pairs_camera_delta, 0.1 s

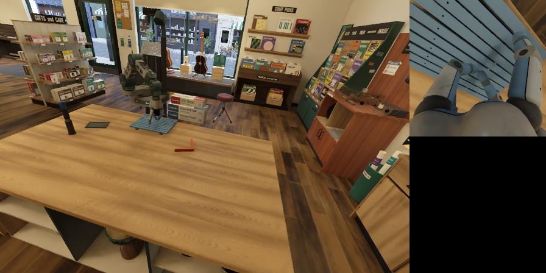R -390 -149 1393, -10 85 51, 93 27 -26, 2, tips 0 -10 156, 97 0 155, 0 11 156, -98 0 156. Base. Camera 695, 10 -85 -51

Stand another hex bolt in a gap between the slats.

position x=+31 y=-3 z=+17 rotation rx=+0.7 ry=-5.6 rz=-3.3 grip=-2 thumb thumb_x=+0 thumb_y=+6 thumb_z=-3 index index_x=+0 index_y=+0 index_z=+0 middle middle_x=+0 middle_y=-10 middle_z=-6 ring ring_x=+0 ring_y=+0 ring_z=+0 | base forward=+0 left=+0 turn_left=+0.0
